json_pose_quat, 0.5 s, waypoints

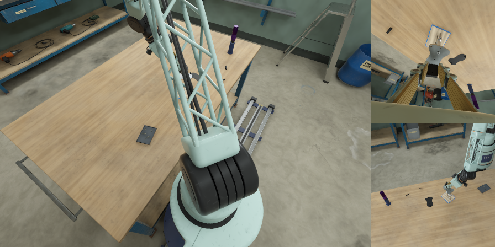R 484 -546 202, -42 -35 -84, 64 -77 -1, 36. Base. Camera 19 149 825, 31 -49 -82, -84 -54 0
{"arm": {"position": [0.484, -0.546, 0.202], "rotation": [0.094, 0.901, 0.327, -0.270], "gripper": 0.036}, "base": [0.000, 0.000, 0.000]}

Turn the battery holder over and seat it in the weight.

{"arm": {"position": [0.484, -0.545, 0.187], "rotation": [0.094, 0.901, 0.327, -0.268], "gripper": 0.024}}
